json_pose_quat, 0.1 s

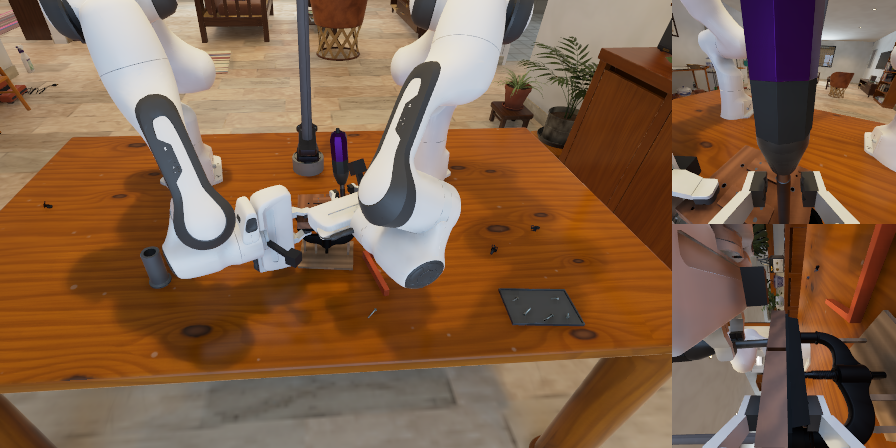R 446 -10 133, -39 92 0, 0 0 -100, 34. L 436 74 201, -93 -38 -5, -38 92 7, 28. Camera 1118 3 669, -78 6 -63, 7 100 1
{"right": {"position": [0.446, -0.010, 0.133], "rotation": [0.691, -0.694, -0.143, 0.142], "gripper": 0.034}, "left": {"position": [0.436, 0.074, 0.201], "rotation": [0.681, 0.164, -0.706, 0.108], "gripper": 0.028}}

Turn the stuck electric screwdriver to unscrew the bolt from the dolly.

{"right": {"rotation": [0.691, -0.694, -0.144, 0.141], "gripper": 0.000}}
